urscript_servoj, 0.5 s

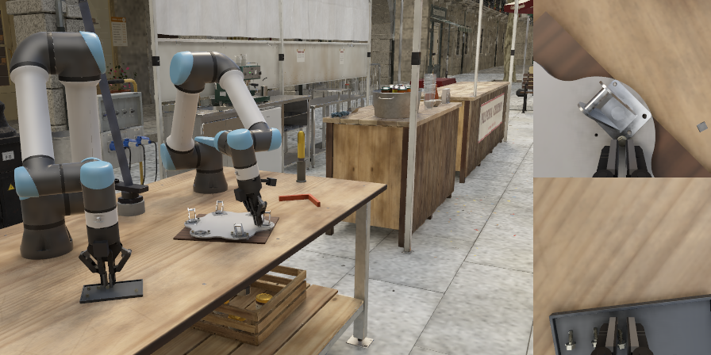R joints -37 5 137 137 89 -163, 430 -525 30, -5 7 -100, 81 59 -1, 8. L joints 32 31 97 126 102 97, 542 21 51, 9 20 -98, 90 -43 0, 6. Camera 1423 -1412 576, -49 84 -23, 86 50 -2
servoj([-0.6463, 0.0881, 2.3890, 2.3943, 1.5484, -2.8471]) # right
rq_move(231) # right
servoj([0.5598, 0.5357, 1.6956, 2.2033, 1.7873, 1.6847]) # left
rq_move(237) # left

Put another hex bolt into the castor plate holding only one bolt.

rq_move(255) # right
servoj([0.5601, 0.5357, 1.6950, 2.2021, 1.7894, 1.6853]) # left
rq_move(255) # left
